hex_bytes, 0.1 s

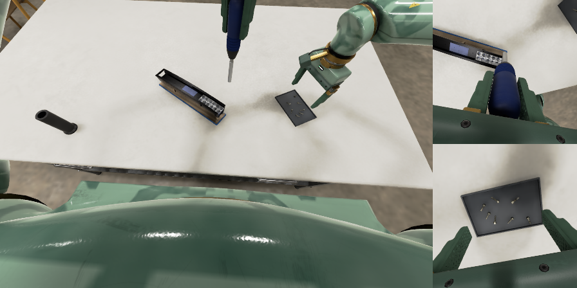R 305 396 343, -1 100 0, -40 0 92, 100. L 40 197 341, 0 100 0, 83 0 -56, 33. Base. Camera 485, 0 93 36, 100 0 0

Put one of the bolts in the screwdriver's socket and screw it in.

8007FE805802802817179800800800800800800FEE800800800
